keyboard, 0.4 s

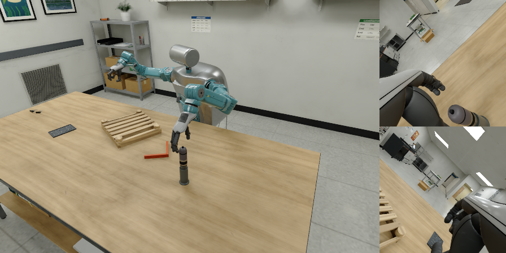R -534 497 1532, -22 91 -37, -46 -42 -78, 28, tips 16 17 106, 16 76 108, 7 44 74. L -44 540 821, 4 100 6, 51 -7 86, 84, tips 15 3 124, 24 -96 126, 7 -97 126. Base. Camera 761, -1 49 87, 100 2 0

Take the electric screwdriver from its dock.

R> x1 L> d1 f60 s1 i1 x1
